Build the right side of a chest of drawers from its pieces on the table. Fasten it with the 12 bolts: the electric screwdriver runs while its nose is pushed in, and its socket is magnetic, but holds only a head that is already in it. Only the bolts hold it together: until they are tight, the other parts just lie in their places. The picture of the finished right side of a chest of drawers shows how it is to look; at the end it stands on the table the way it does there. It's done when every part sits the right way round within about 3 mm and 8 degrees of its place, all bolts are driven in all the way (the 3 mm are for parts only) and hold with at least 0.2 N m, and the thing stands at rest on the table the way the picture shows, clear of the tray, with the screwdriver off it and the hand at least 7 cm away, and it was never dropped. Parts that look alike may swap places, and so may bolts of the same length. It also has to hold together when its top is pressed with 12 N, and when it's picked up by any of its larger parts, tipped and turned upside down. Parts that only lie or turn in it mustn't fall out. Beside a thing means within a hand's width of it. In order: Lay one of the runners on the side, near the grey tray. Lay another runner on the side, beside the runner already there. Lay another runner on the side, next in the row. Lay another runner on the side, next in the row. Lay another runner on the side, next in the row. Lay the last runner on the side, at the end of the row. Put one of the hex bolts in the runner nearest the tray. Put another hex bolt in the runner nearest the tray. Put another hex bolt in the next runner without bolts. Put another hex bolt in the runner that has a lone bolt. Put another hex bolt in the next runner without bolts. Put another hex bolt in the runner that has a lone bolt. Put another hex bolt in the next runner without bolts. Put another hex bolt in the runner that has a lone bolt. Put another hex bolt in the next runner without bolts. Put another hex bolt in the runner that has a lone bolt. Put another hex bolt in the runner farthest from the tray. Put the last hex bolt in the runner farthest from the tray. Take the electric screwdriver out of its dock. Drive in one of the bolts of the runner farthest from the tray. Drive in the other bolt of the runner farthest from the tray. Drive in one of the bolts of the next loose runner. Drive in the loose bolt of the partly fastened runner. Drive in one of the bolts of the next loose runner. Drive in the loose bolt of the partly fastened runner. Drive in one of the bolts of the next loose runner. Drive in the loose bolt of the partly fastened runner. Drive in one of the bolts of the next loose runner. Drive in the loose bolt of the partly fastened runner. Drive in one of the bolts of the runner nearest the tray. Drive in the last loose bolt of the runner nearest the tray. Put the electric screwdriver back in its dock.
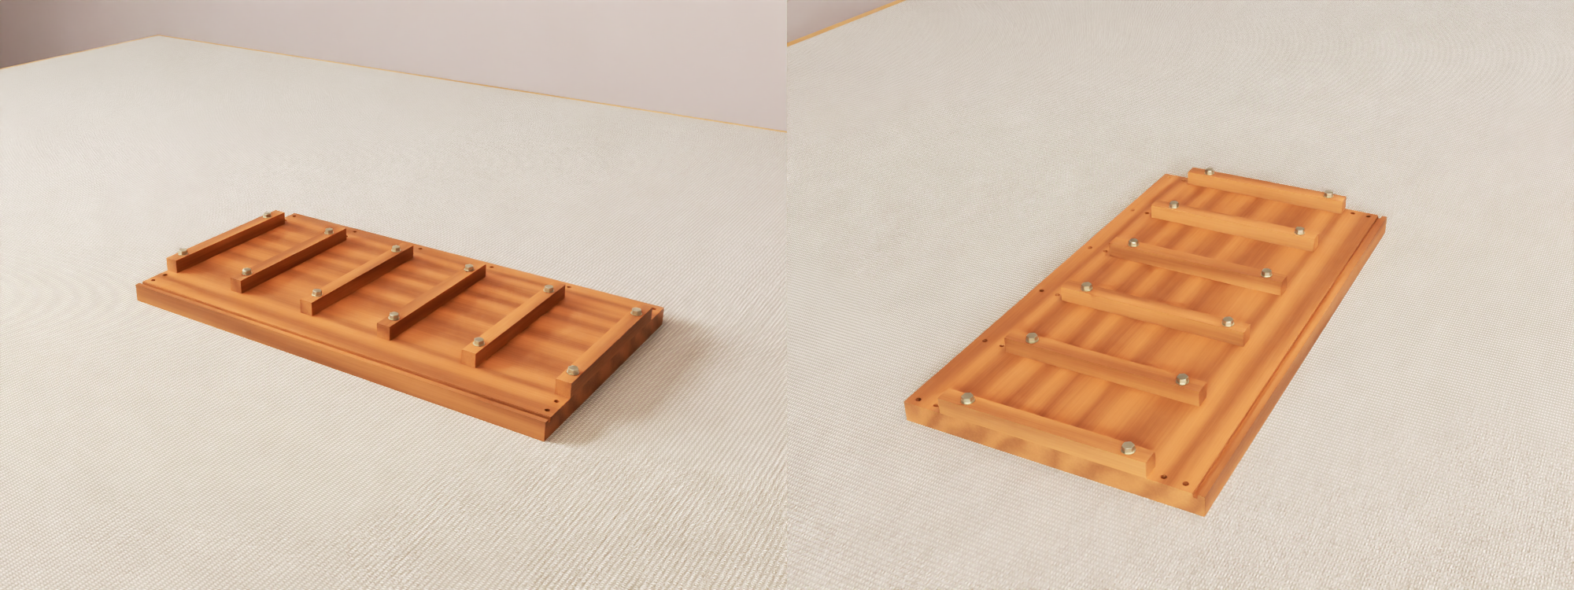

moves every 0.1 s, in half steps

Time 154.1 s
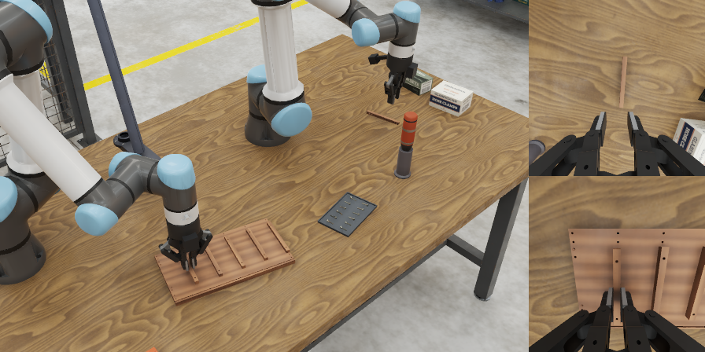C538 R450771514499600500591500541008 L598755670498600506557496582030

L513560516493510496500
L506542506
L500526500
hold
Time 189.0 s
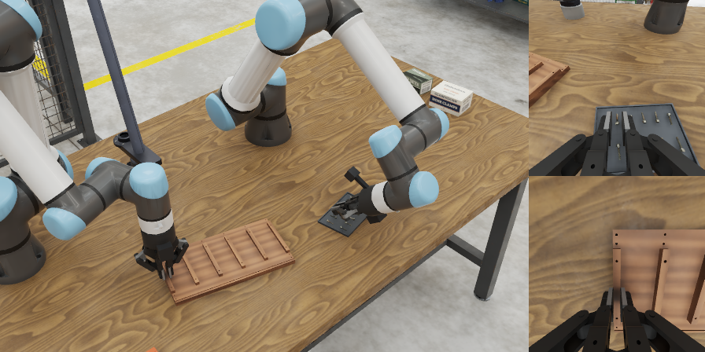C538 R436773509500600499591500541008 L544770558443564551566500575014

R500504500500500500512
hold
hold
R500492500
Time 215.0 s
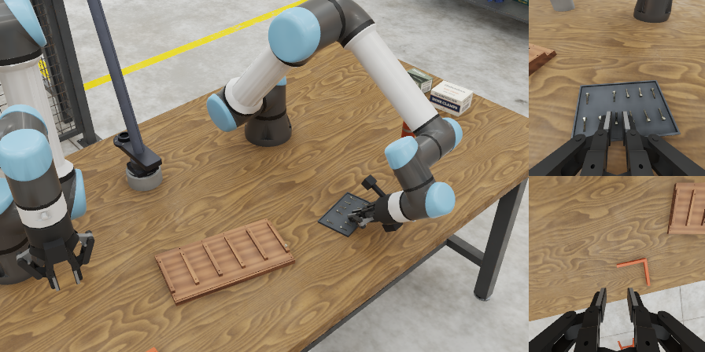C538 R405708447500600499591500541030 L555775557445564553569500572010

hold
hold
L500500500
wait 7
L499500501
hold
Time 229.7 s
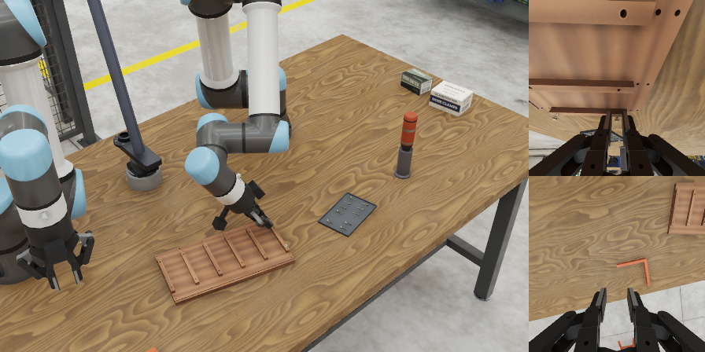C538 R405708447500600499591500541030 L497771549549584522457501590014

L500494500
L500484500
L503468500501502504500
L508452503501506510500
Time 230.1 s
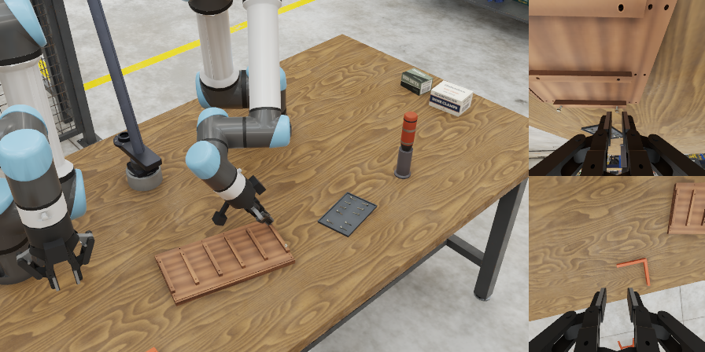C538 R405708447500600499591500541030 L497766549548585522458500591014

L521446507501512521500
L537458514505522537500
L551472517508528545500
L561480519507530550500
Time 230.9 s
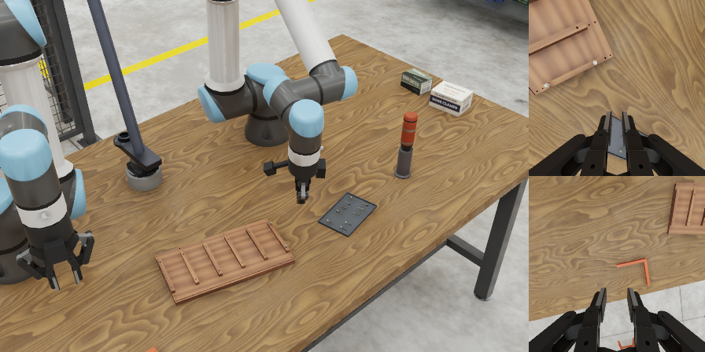C538 R405708447500600499591500541030 L522756557494598521507479598014

L572504524508530548500
L569506522508530548500
L571506523508532551500
L565510523508532548500
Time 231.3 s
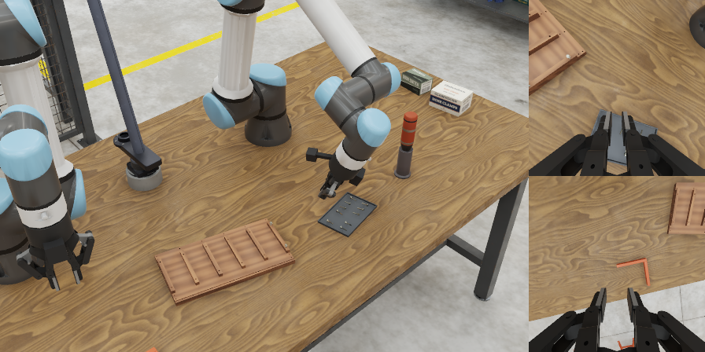C538 R405708447500600499591500541030 L537757562465588531536483592014

L562516523508532548500
L559522523510532550500
L554530520510528547500
L541540516507524538500
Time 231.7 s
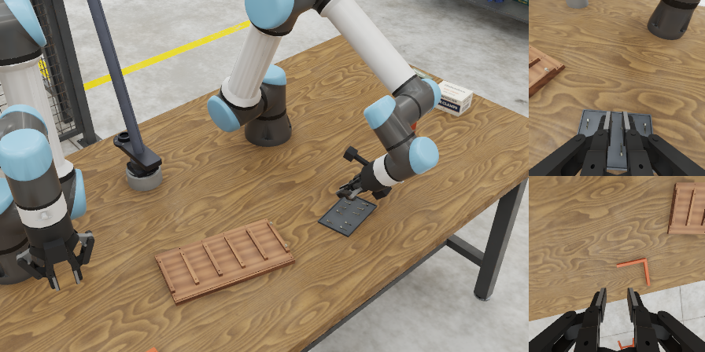C538 R405708447500600499591500541030 L549763567444570544559496581014

L528544511504518527500
L514538506504510513500
L504524501503504503500
L500512500
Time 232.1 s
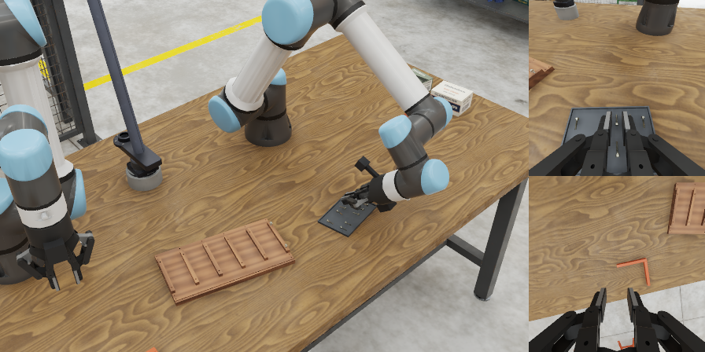C538 R405708447500600499591500541030 L552769568441564549564500577014

hold
hold
hold
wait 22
L500502500500500500503
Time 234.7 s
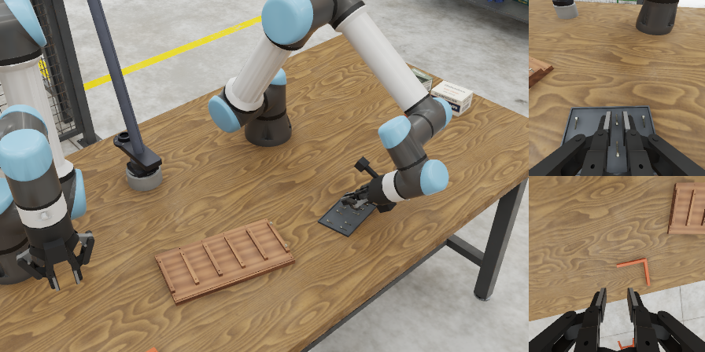C538 R405708447500600499591500541030 L552770568441564549564500576014

L500510500500496500503
L499516501500494500492
L496520504500494500500
L494518506500494500500
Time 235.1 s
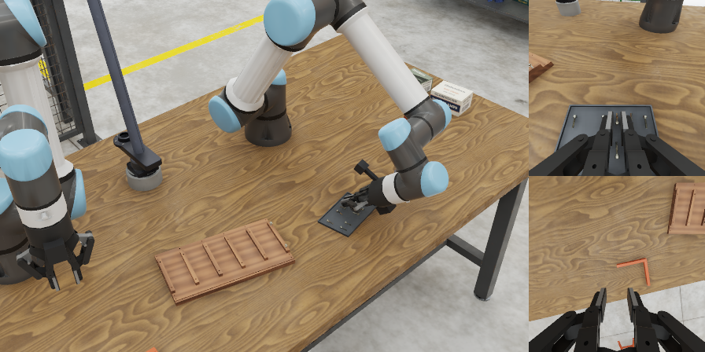C538 R405708447500600499591500541030 L551773568440564548562500579010

L497516503
L500510500
L500508500
L500506500
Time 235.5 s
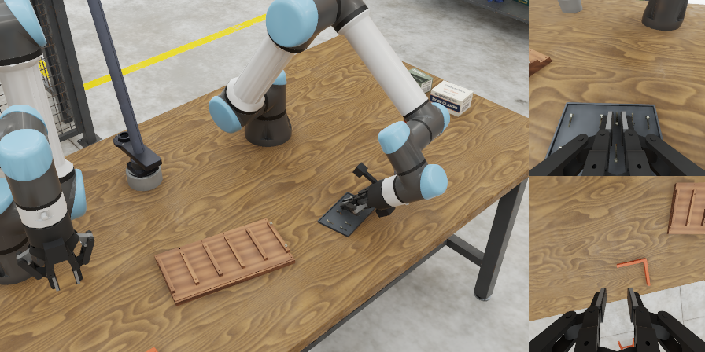C538 R405708447500600499591500541030 L551775568439564547561500580010

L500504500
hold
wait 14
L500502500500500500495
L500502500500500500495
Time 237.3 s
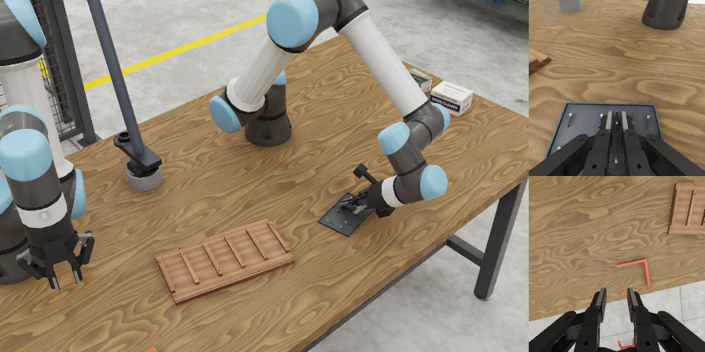C538 R405708447500600499591500541030 L551775568439564547561500580006

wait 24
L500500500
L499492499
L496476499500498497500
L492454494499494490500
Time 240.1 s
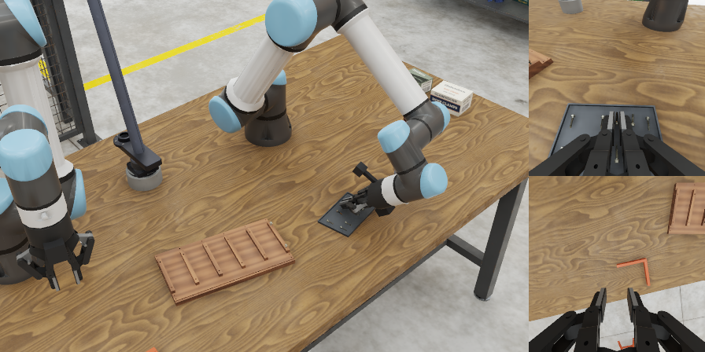C538 R405708447500600499591500541030 L550773568439564546560499580006

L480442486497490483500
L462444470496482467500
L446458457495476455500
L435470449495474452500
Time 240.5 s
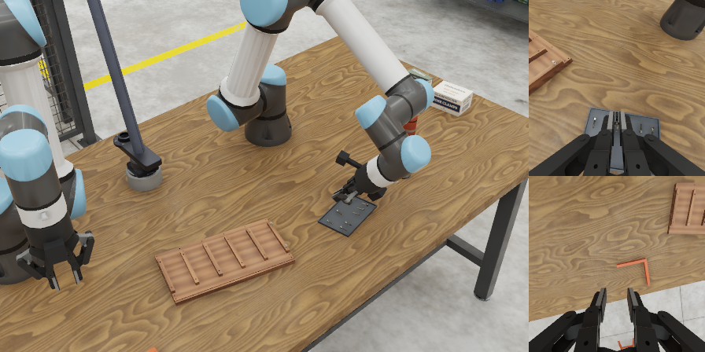C538 R405708447500600499591500541030 L543762562451578537548489587007

L430480443493472450500
L430486443493472450500
L427488443492472449500
L425492442492472449500
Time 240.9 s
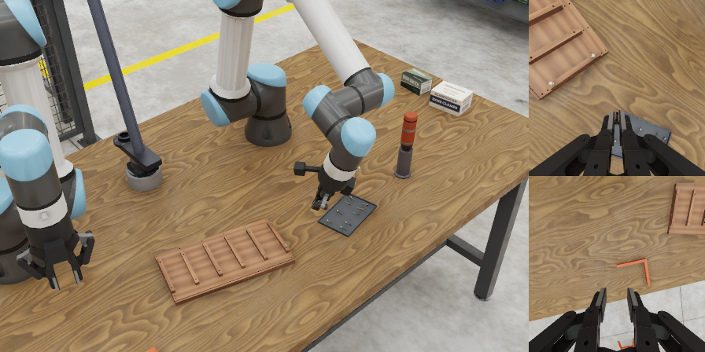C538 R405708447500600499591500541030 L527758550477594526523479595006

L425496442493472450500
L424498440493472450500
L425500439492472449500
L424500440492472449500
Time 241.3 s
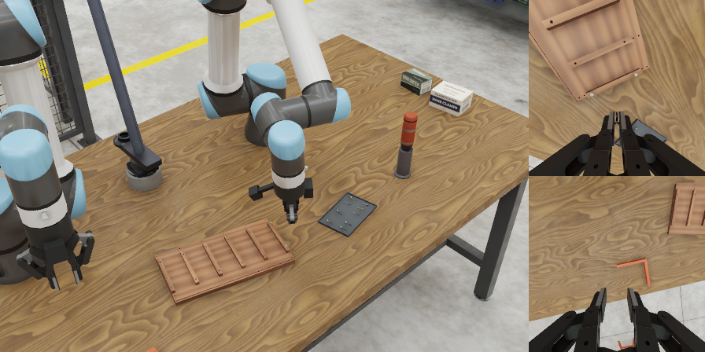C538 R405708447500600499591500541030 L511758536510598520493481598006

L427502446493472450500
L434510450493472450500
L445524459495476452500
L458538469495480460500
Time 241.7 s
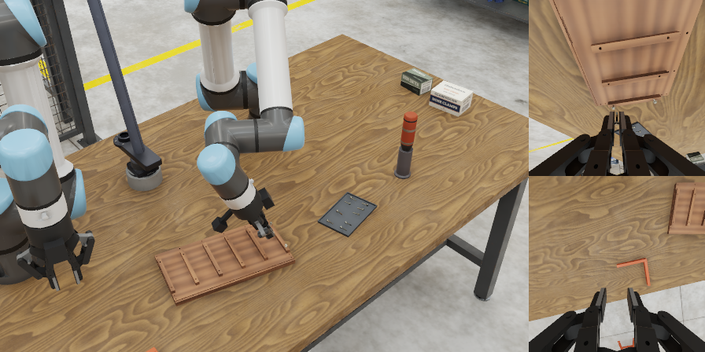C538 R405708447500600499591500541030 L497760526540589521469492595006

L469546477496484470500
L486540489
L496528496
L500512500500500500500
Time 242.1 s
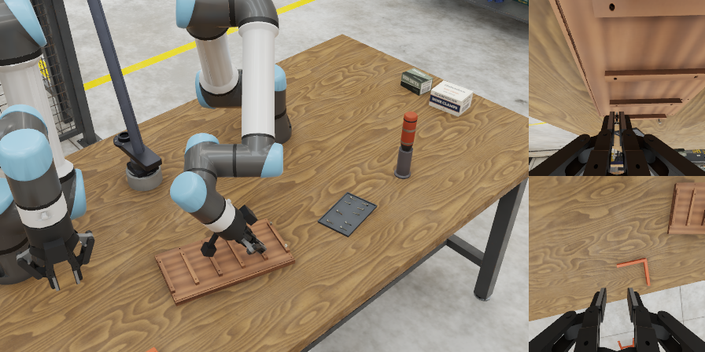C538 R405708447500600499591500541030 L492768523550584523461498592006

L500504500
hold
hold
hold
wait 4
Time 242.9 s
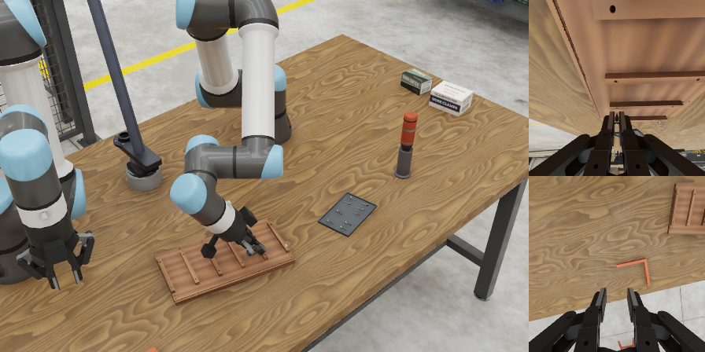C538 R405708447500600499591500541030 L492768523550583523461498592006

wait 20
L500504500497500500500
L499508501494500500500
L499508501496500501500
L501504499
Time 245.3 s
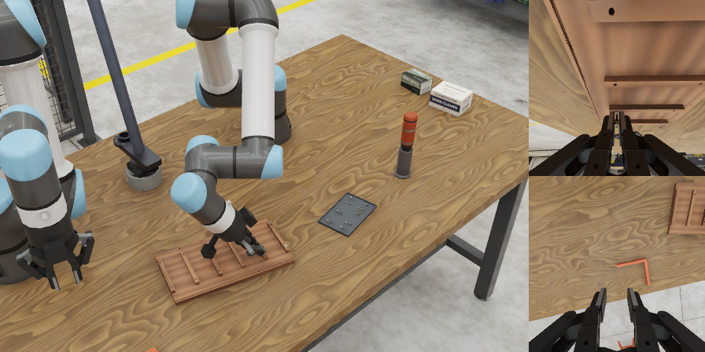C538 R405708447500600499591500541030 L492769523550584520461501592006

L501502499
hold
hold
L500502500
hold
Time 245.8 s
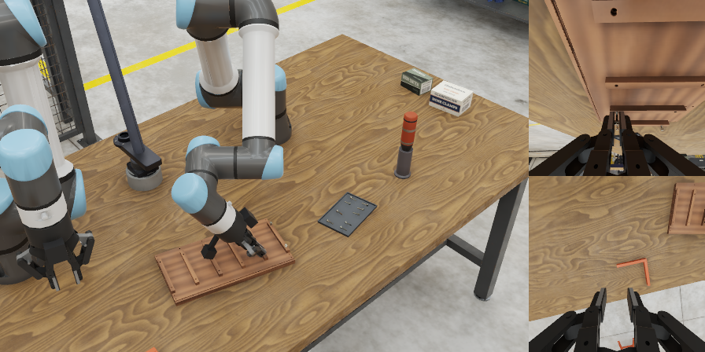C538 R405708447500600499591500541030 L492770522550584520461501592006

L499502501
L499502501
hold
L500502500
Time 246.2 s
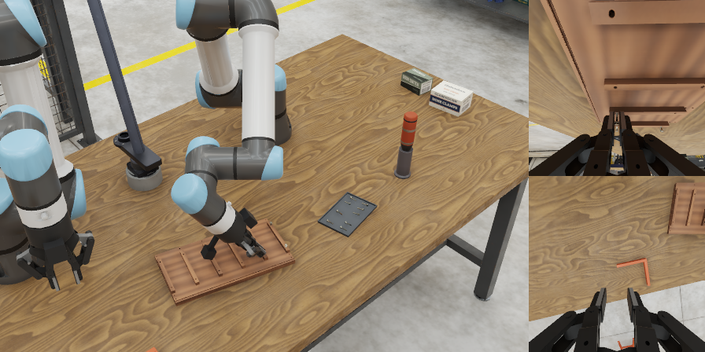C538 R405708447500600499591500541030 L492770523550584520461501592006

L500504500
hold
hold
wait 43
L500500500500500500508
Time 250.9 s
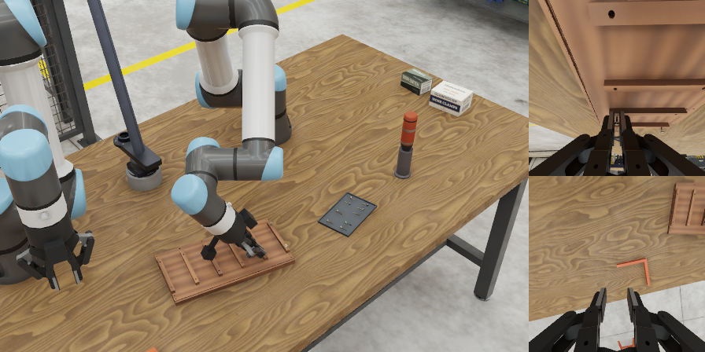C538 R405708447500600499591500541030 L492771523550584520461501592006

hold
hold
hold
hold
L500492500
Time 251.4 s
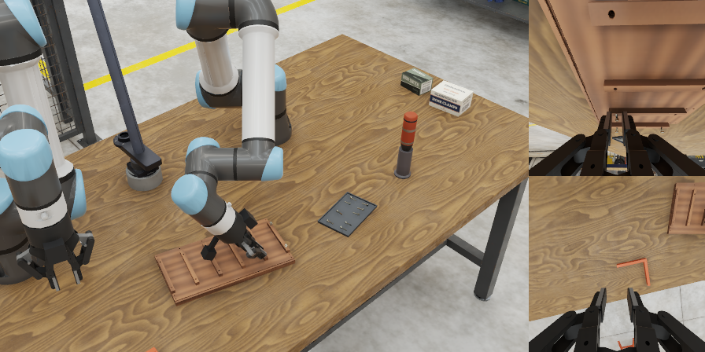C538 R405708447500600499591500541030 L492771523550584521461501592014

L500480500
L504462501501502504500
L510448504501506510500
L527444516503516523500
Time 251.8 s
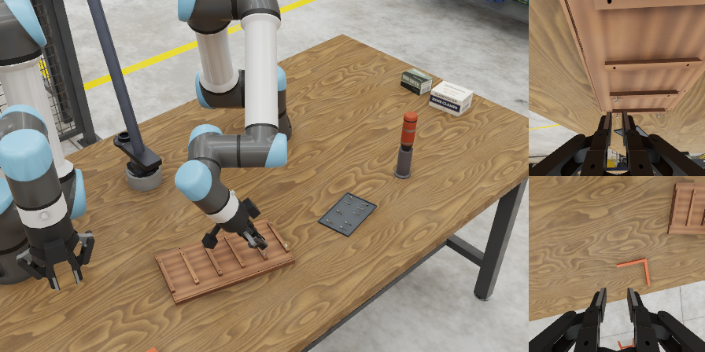C538 R405708447500600499591500541030 L494762523546587519465498594014

L545450534510526538500
L561464550511530548500
L566476555511532551500
L572488558511532551500
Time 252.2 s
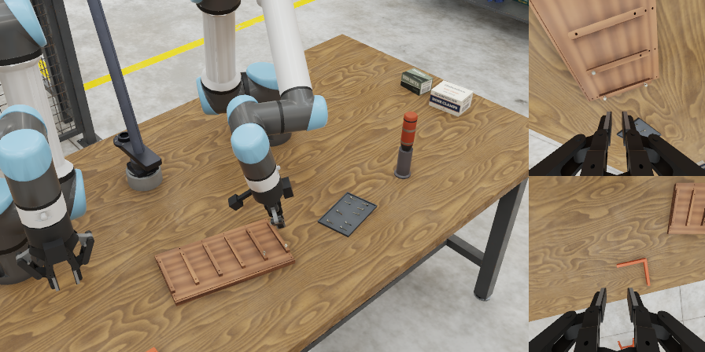C538 R405708447500600499591500541030 L507754534518597519491483598014

L579496560511532551500
L585500563511532548500
L585502565511532548500
L583502567512532550500
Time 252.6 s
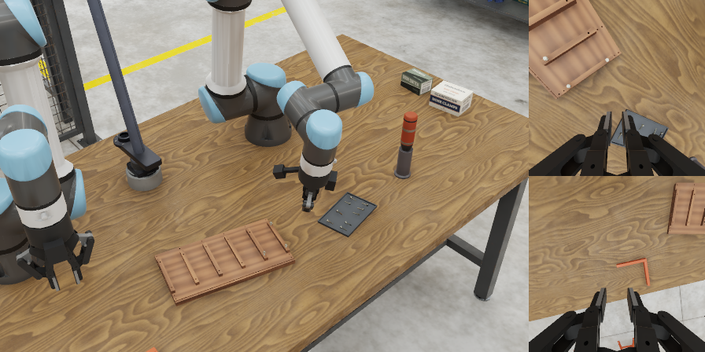C538 R405708447500600499591500541030 L523754546490597524519478596014

L583502570512532550500
L582506568511532548500
L580512564512532550500
L577520561514532548500
